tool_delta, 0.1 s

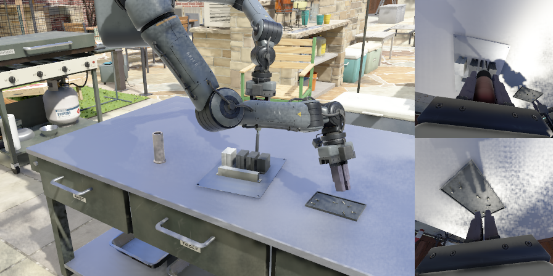R 370 538 988, 16 92 -37, 87 5 49, 10. L 169 423 1301, -6 99 -13, 90 0 -43, 34. Base. Camera 601, -1 36 93, 100 3 0

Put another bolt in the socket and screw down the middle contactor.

R499510510505498523501 L500500499500500500476 B500500500
